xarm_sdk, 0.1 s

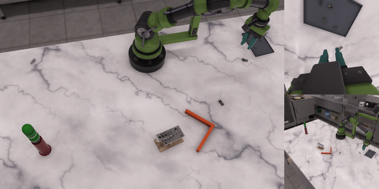R 57 451 64, 7 -12 -99, 82 57 -1, 26. Camera 816 -187 1096, -49 10 -86, 20 98 0
arm.set_servo_cartesian([57.5, 451.4, 64.3, -179.5, 8.3, 124.5])
arm.set_gripper_position(234)

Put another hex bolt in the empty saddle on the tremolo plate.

arm.set_servo_cartesian([29.3, 489.6, 55.3, -179.8, 8.7, 126.0])
arm.set_gripper_position(233)
